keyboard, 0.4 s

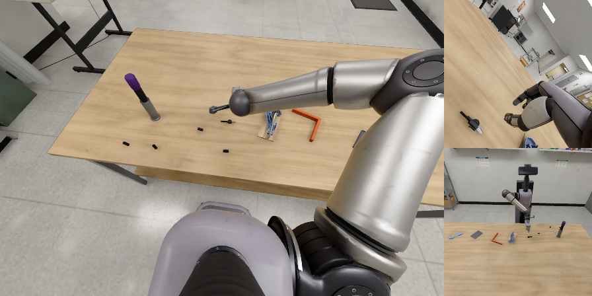R 51 458 418, 2 98 22, 8 -22 97, 11, tips 13 23 104, 13 56 106, 5 37 62, -9 34 55. Base. Head 8 64. Camera 573, 0 90 44, 100 0 0

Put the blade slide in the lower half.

> f39 w1 z4 thumb 0 -3 0 index 0 3 0
